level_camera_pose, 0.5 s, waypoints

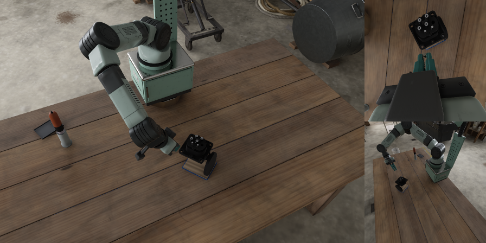R -11 894 621, 39 84 37, 68 0 -73, 8. Camera 1113, 1 77 64, 100 -2 0
R497723405539584537568500427008

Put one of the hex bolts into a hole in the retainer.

R511727407532576557587500450000
